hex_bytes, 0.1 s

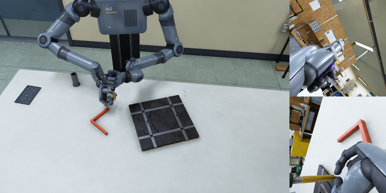R -168 997 910, 85 -6 -53, -41 57 -72, 0, tips 17 35 108, 25 55 109, 6 44 68, -13 42 61. L -223 816 917, -97 -26 -2, -7 21 97, 0, tips 69 -94 79, 25 -47 84, 6 -37 73, -13 -38 73. Base. Camera 1087, 0 73 69, 100 0 0

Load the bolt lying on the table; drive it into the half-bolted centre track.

800800800800800800FA380080080080080080080080080F800800800800800800800800800FFF800800800800800800800800800800800800800800800
